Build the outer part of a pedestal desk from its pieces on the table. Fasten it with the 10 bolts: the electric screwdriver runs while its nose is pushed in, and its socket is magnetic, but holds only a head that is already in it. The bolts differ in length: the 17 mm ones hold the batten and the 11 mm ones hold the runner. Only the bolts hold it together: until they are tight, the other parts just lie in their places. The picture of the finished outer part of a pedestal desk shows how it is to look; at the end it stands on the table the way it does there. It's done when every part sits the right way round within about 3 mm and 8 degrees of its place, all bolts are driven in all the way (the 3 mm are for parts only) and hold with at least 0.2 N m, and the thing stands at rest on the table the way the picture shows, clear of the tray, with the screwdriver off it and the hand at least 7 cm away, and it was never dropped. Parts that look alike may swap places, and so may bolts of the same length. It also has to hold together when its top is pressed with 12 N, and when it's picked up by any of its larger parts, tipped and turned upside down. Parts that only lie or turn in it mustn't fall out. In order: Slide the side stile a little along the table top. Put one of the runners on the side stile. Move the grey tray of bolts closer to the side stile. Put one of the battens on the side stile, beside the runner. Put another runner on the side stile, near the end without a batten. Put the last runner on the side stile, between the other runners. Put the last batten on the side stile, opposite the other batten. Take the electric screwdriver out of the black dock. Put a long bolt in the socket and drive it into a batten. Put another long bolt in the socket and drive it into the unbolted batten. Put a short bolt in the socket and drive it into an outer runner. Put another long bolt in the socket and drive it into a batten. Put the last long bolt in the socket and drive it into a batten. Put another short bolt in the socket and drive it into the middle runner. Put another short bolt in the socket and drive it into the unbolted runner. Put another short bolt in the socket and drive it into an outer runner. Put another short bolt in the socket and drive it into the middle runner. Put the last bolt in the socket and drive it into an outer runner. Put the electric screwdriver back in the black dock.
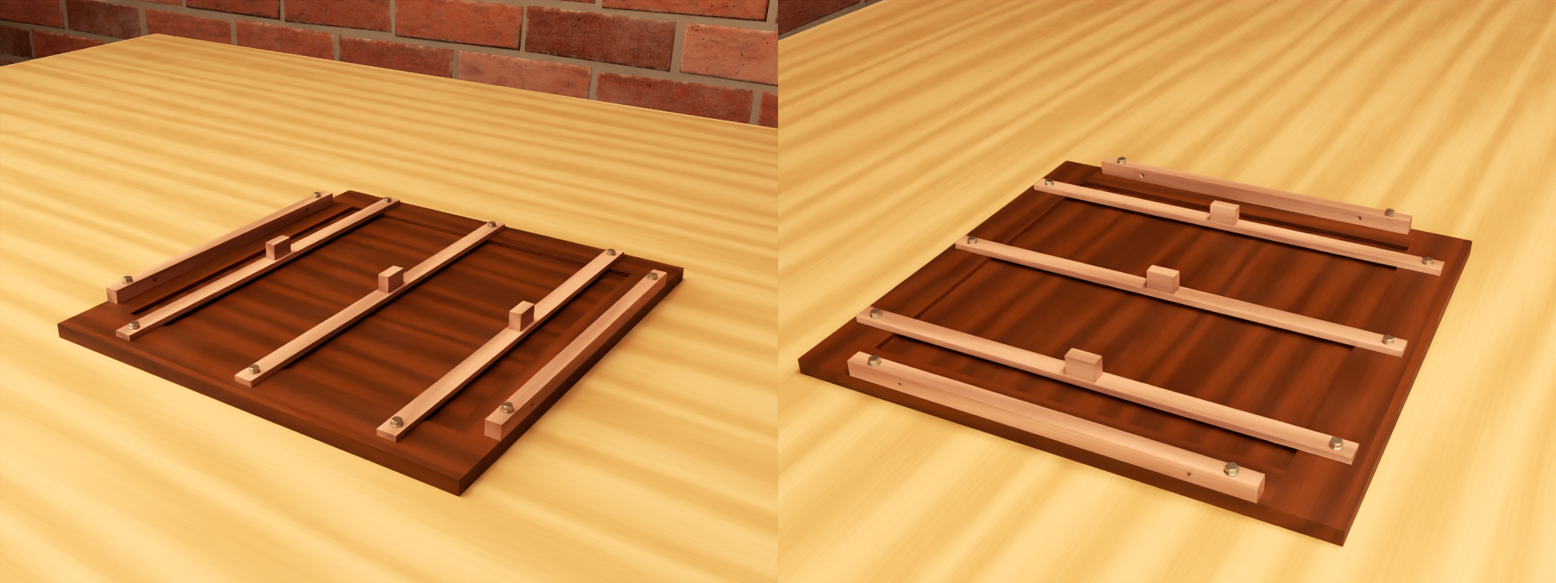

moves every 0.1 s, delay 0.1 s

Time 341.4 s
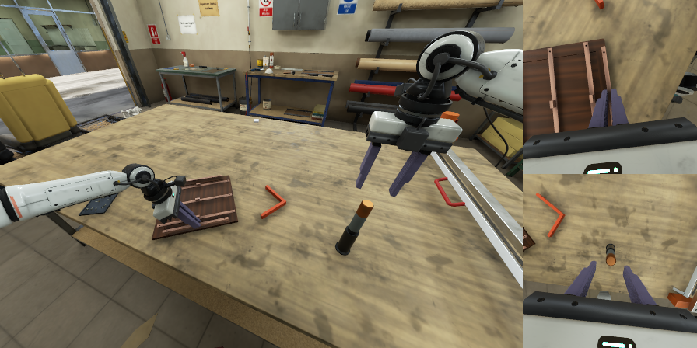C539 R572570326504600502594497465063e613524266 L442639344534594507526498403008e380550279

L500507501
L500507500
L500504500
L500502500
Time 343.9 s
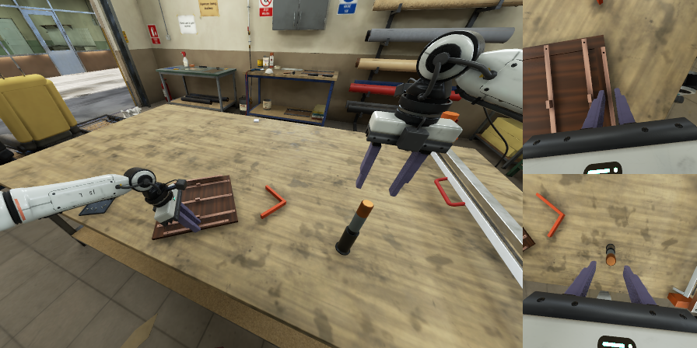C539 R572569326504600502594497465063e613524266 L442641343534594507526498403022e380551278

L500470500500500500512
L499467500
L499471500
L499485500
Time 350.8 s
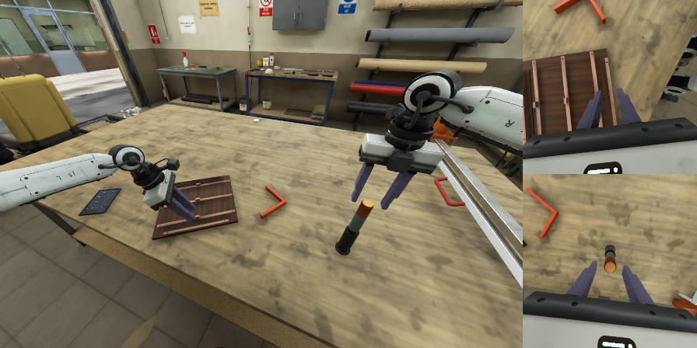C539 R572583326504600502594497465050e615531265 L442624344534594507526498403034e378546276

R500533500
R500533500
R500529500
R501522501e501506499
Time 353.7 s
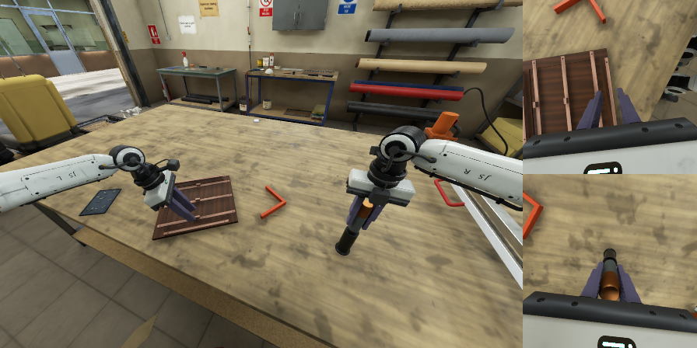C539 R573606326504600502594497465030e616540265 L442625344534594507526498403034e378546276

R500481500
R500477500
R500473500
R500470500
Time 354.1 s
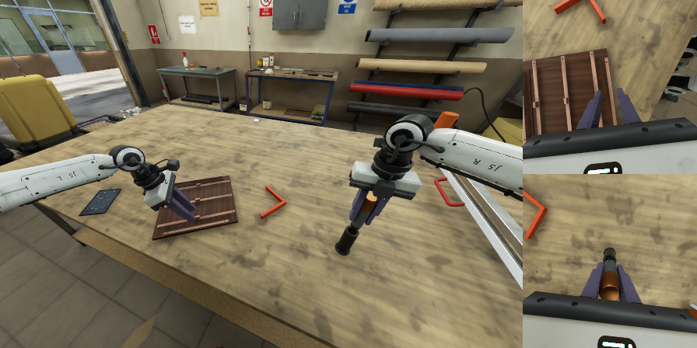C539 R573598326504600502594497465030e616537265 L442625344534594507526498403034e378546276

R499466501
R498465500
R499464500
R500466500
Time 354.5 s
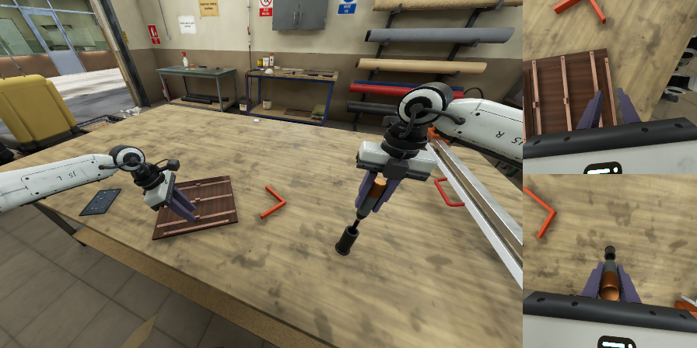C539 R573584326504600502594497465030e615531265 L442625344534594507526498403034e378546276

R500473500
R499482500
R500491500
hold
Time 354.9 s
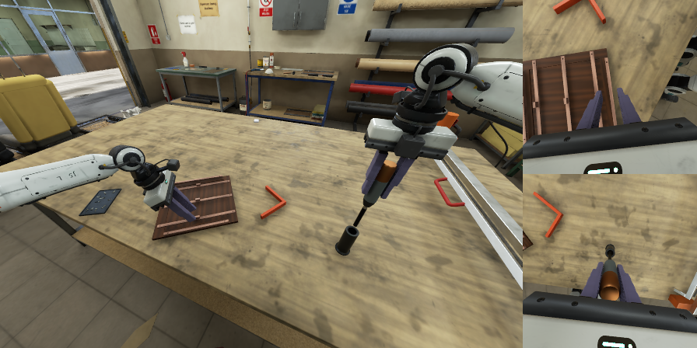C539 R572573326504600502594497465030e613526266 L442625344534594507526498403034e378546276

hold
hold
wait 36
R505499500 L500500500500500500476
R516500499
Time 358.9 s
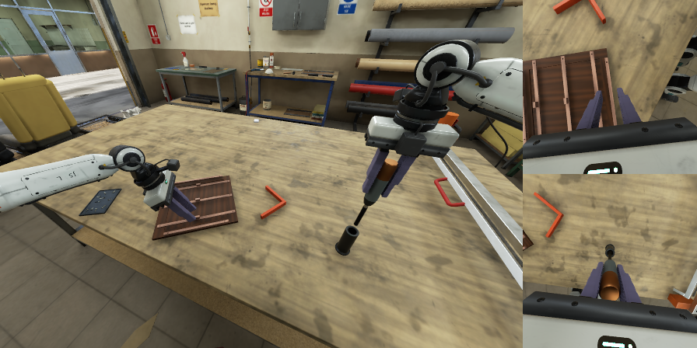C539 R573572326504600502594497465030e613526266 L442625344534594507526498403034e378546276

R528500498
R538499497
R544497497
R545498497
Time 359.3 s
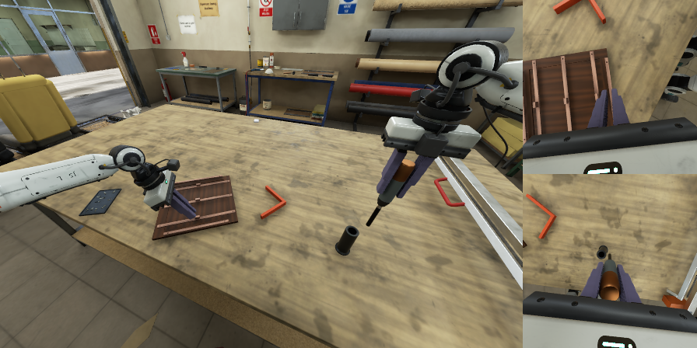C539 R584572326504600502594497465030e618527261 L442625344534594507526498403010e378546276

R544498496
R544499496
R543498496
R543498496
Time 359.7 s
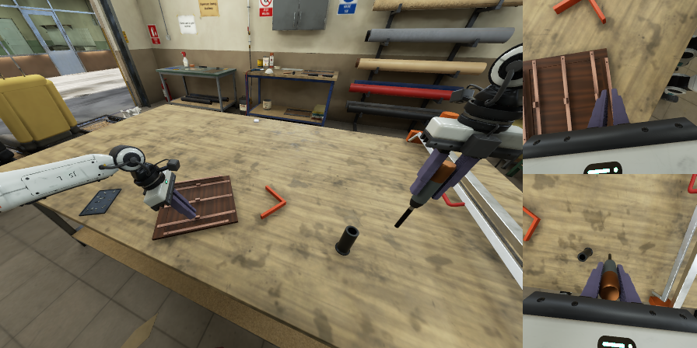C539 R604572324504600502594497465030e623528254 L442625344534594507526498403010e378546276

R540498497
R532499497
R521499498
R509499499
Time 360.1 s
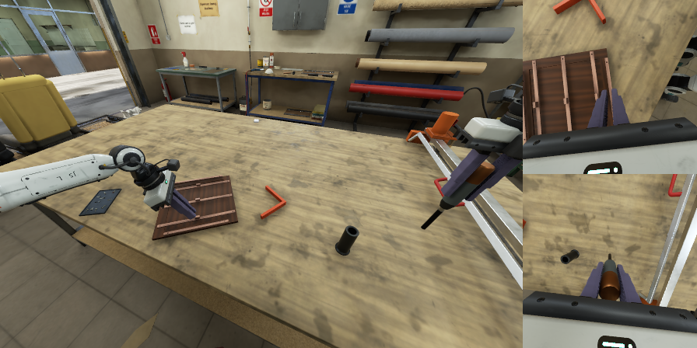C539 R621572323503600502594498465030e626528251 L442625344534594507526498403010e378546276

hold
hold
hold
hold
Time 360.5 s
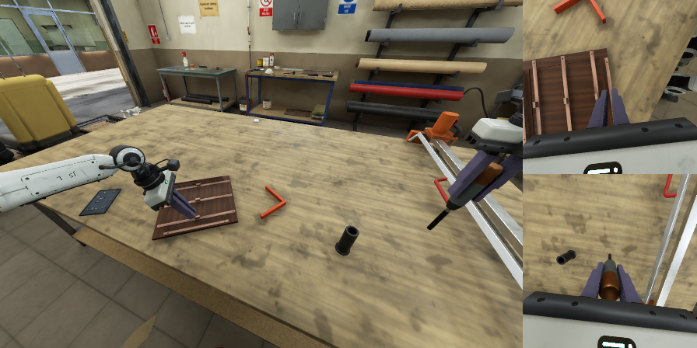C539 R624572323504600502594497465030e626528250 L442625344534594507526498403010e378546276

R499499501 L499500499 B500500503
R496499504 L496500498 B500500509
R492499508500498500500 L492500496500498500500 B500500516
R489499511500497500500 L488500495500497500500 B500500524
R487499512500497500500e491495512 L485500494500497500500 B500500531
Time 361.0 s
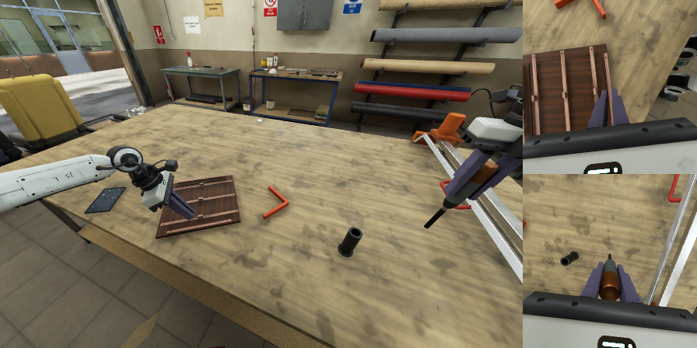C539 R622572325504600502594497466030e625528252 L440625343533594508527498404010e377546275

R486499513500497500500 L485500493500497500500 B500500538
R487498513500497500500 L485500493500497500500 B500500544
R487498512500497500500 L486500493500497499500 B500500550
R488499511501497499500 L488500493500497499500 B500500556
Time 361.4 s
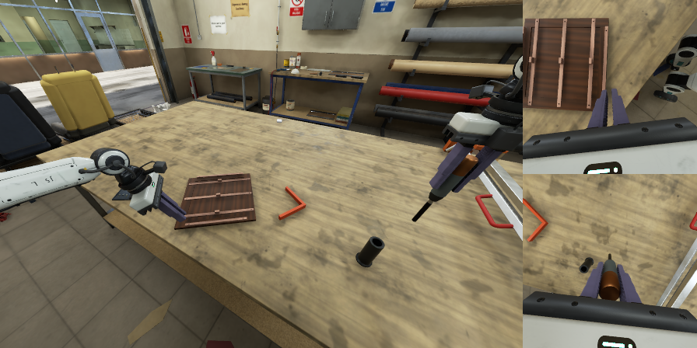C539 R617571330503600502595498470030e620526260 L434624340533594509531499405010e372544267

R488499511501497499500 L488500494500498500500 B500500561
R489499510500498500500 L488500494499498500500 B500500566
R490499508500498500500 L490500494499498500500 B500500570
R491499507500498500500 L491500495500498500500 B500500573
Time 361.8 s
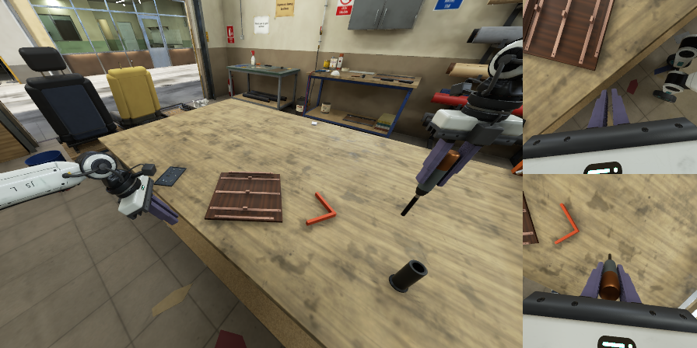C539 R611571335503600502597497474030e616525262 L428624337533594511535498406010e371543265

R492498506501498500500 L492500495500498500500 B500500576
R493499505 L493500496 B500500579
R494499505500499500500 L495500497500499500500 B500500580
R496499504 L496500498 B500500581
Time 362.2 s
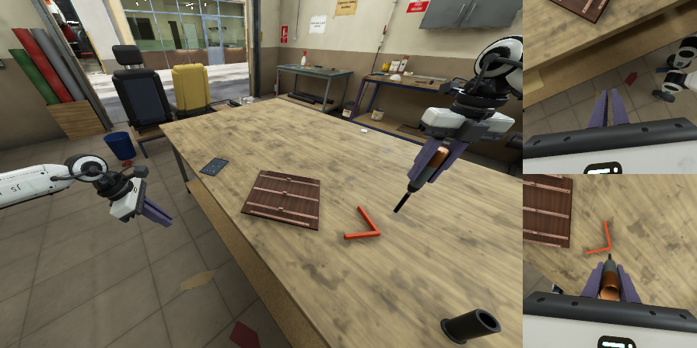C539 R608571338503600503597497477030e612525268 L425624335533594511538498407010e368542257

R497499502 L497501498500499500500 B500500581
R499499500501499499500 L498500498 B500500581
B500500580
R501498499500500500500 L501500501 B500500578
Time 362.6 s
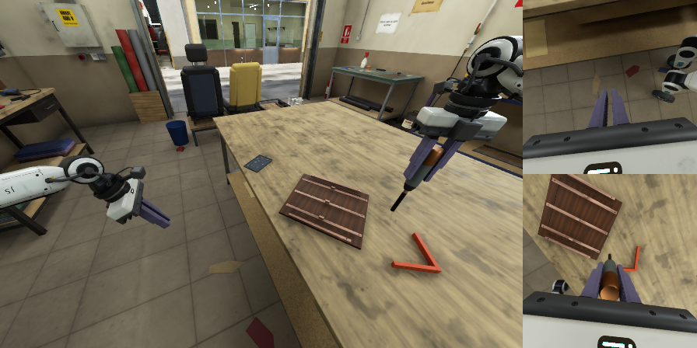C539 R606571339504600502598497478030e612525266 L423624334533594512539498408010e369542260

R503498498500501501500 L503500502 B500500576
R504499497 L504500502500501500500 B500500573
R505499495501501500500 L505499503500502500500 B500500569
R507499494500502500500 L507500504 B500500564
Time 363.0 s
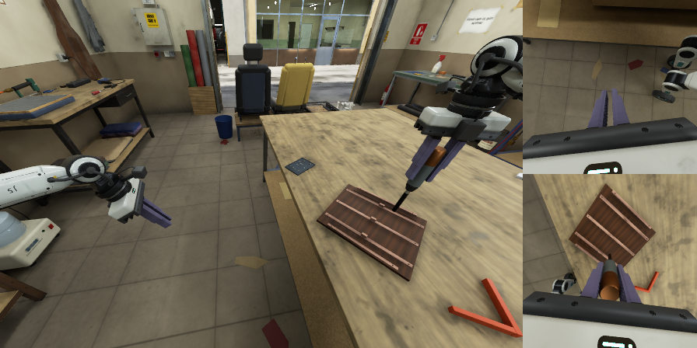C539 R608571338503600502597498478030e613525265 L425624335533594512539498408010e370542261

R508499493500502500500 L508500504500502501500 B500500559
R509499492500502500500 L509500505500502501500 B500500554
R509499491500502500500 L509500505500502500500e504499510 B500500549
R510499490500502500500 L510500505500502500500 B500500543
